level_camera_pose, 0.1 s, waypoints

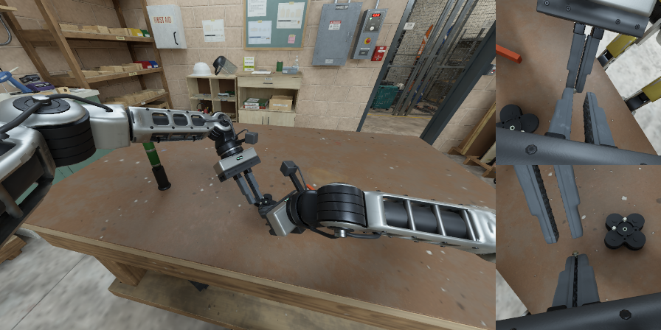R 44 345 280, -46 71 53, 76 0 65, 2. L 17 315 305, 46 71 -54, -76 0 -65, 14. Base. Camera 447, 0 57 82, 100 0 0
R511586320454571553576500565002 L504579326546571446424500435014 B500500500

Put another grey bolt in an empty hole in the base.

R510586320454571553576500565000 L505579326545571446424500435014
